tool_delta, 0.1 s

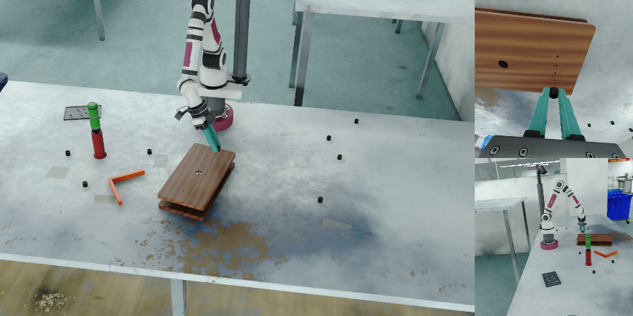R -31 1082 1443, 41 90 -15, 33 0 94, 16. Camera 1191, 2 62 79, 100 -4 0

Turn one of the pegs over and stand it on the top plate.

R501500502500500500494
